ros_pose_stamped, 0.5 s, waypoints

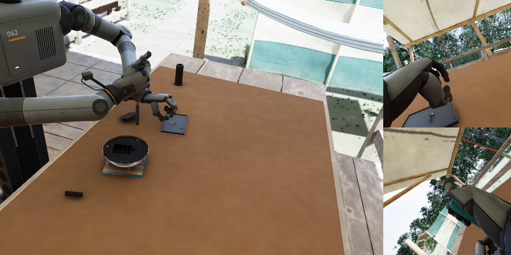R 506 101 1097, -37 88 29, 93 32 20, 0, tips 70 94 78, 24 39 86, 6 32 78, -12 28 72. L 550 236 831, 71 -16 -69, -70 -30 -65, 1, tips 17 -34 107, 25 -59 109, 6 -43 75, -13 -40 67. Base. Camera 1068 -659 1478, -36 76 -55, 87 48 10
right_pose: {position: {x: 0.5057, y: 0.1008, z: 1.0974}, orientation: {x: -0.276, y: -0.526, z: -0.513, w: 0.619}}
right_gripper: {position: 0.0000}
right_thumb: {thumb_x: 0.0704, thumb_y: 0.0939, thumb_z: 0.0784}
right_index: {index_x: 0.0238, index_y: 0.0390, index_z: 0.0856}
right_middle: {middle_x: 0.0056, middle_y: 0.0322, middle_z: 0.0777}
right_ring: {ring_x: -0.0119, ring_y: 0.0282, ring_z: 0.0715}
left_pose: {position: {x: 0.5500, y: 0.2359, z: 0.8312}, orientation: {x: -0.722, y: 0.566, z: -0.357, w: 0.172}}
left_gripper: {position: 0.0005}
left_thumb: {thumb_x: 0.0170, thumb_y: -0.0340, thumb_z: 0.1072}
left_index: {index_x: 0.0250, index_y: -0.0585, index_z: 0.1086}
left_middle: {middle_x: 0.0056, middle_y: -0.0435, middle_z: 0.0745}
left_ring: {ring_x: -0.0131, ring_y: -0.0402, ring_z: 0.0667}
base: {forward: 0.0000, left: 0.0000, turn_left: 0.000}

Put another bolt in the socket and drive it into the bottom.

right_pose: {position: {x: 0.5057, y: 0.1008, z: 1.0979}, orientation: {x: -0.277, y: -0.528, z: -0.513, w: 0.618}}
right_thumb: {thumb_x: 0.0666, thumb_y: 0.0951, thumb_z: 0.0795}
right_index: {index_x: 0.0238, index_y: 0.0386, index_z: 0.0785}
right_middle: {middle_x: 0.0056, middle_y: 0.0331, middle_z: 0.0696}
right_ring: {ring_x: -0.0119, ring_y: 0.0292, ring_z: 0.0655}
left_pose: {position: {x: 0.5518, y: 0.3039, z: 0.8346}, orientation: {x: -0.518, y: 0.775, z: -0.334, w: 0.143}}
left_gripper: {position: 0.0008}
left_thumb: {thumb_x: 0.0170, thumb_y: -0.0336, thumb_z: 0.1072}
left_index: {index_x: 0.0246, index_y: -0.0586, index_z: 0.1085}
left_middle: {middle_x: 0.0056, middle_y: -0.0435, middle_z: 0.0746}
left_ring: {ring_x: -0.0131, ring_y: -0.0402, ring_z: 0.0668}
base: {forward: -0.0001, left: 0.0000, turn_left: 0.000}
